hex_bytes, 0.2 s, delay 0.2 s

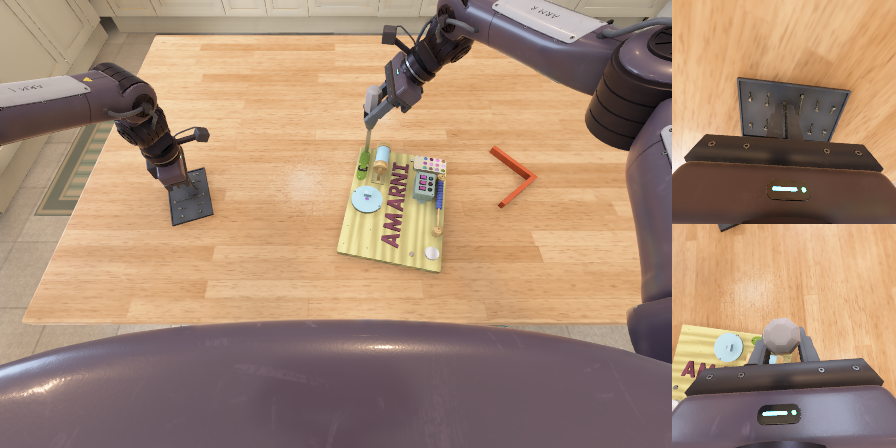R 77 483 539, -60 80 0, 0 0 100, 34. L -358 617 423, 0 100 0, 36 0 -93, 4. Base. Head 0 62. Camera 632, 0 88 47, 100 0 0

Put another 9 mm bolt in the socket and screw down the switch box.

800800800800800800C7780D7FF8017FC7FB800FFF800800800800800
